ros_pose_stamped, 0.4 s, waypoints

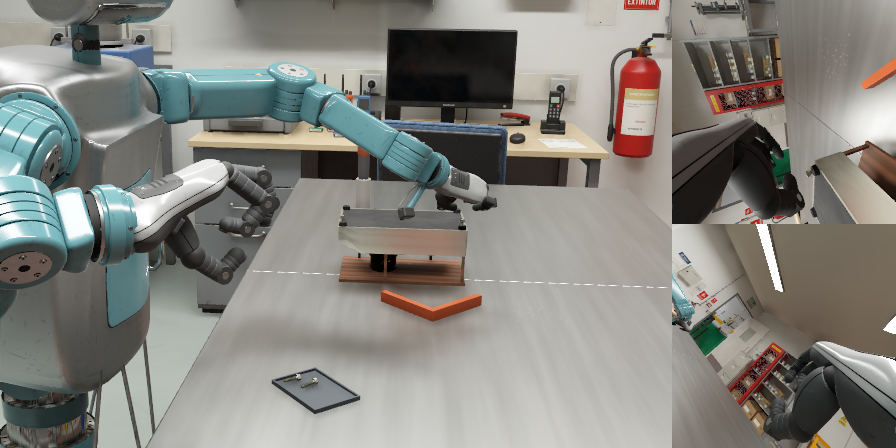R 401 -421 1092, 64 44 -64, 52 37 77, 15, tips 17 26 106, 17 68 108, 7 44 74. L 660 429 920, 5 81 -59, -100 5 -2, 15, tips 17 -26 106, 17 -68 108, 6 -44 74. Base. Camera 521 -1184 1323, -6 96 -26, 100 7 2
right_pose: {position: {x: 0.4009, y: -0.4212, z: 1.0925}, orientation: {x: 0.417, y: 0.803, z: 0.377, w: 0.200}}
right_gripper: {position: 0.0153}
right_thumb: {thumb_x: 0.0174, thumb_y: 0.0257, thumb_z: 0.1063}
right_index: {index_x: 0.0171, index_y: 0.0684, index_z: 0.1075}
right_middle: {middle_x: 0.0066, middle_y: 0.0436, middle_z: 0.0743}
left_pose: {position: {x: 0.6596, y: 0.4288, z: 0.9201}, orientation: {x: -0.619, y: 0.640, z: 0.306, w: 0.337}}
left_gripper: {position: 0.0154}
left_thumb: {thumb_x: 0.0174, thumb_y: -0.0255, thumb_z: 0.1064}
left_index: {index_x: 0.0174, index_y: -0.0682, index_z: 0.1077}
left_middle: {middle_x: 0.0063, middle_y: -0.0437, middle_z: 0.0744}
base: {forward: 0.0000, left: 0.0000, turn_left: 0.000}

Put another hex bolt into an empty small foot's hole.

right_thumb: {thumb_x: 0.0173, thumb_y: 0.0254, thumb_z: 0.1068}
right_index: {index_x: 0.0169, index_y: 0.0690, index_z: 0.1075}
right_middle: {middle_x: 0.0066, middle_y: 0.0436, middle_z: 0.0745}
left_pose: {position: {x: 0.6608, y: 0.3987, z: 0.9341}, orientation: {x: -0.605, y: 0.673, z: 0.267, w: 0.333}}
left_gripper: {position: 0.0142}
left_thumb: {thumb_x: 0.0174, thumb_y: -0.0265, thumb_z: 0.1064}
left_index: {index_x: 0.0176, index_y: -0.0677, index_z: 0.1076}
left_middle: {middle_x: 0.0057, middle_y: -0.0438, middle_z: 0.0745}
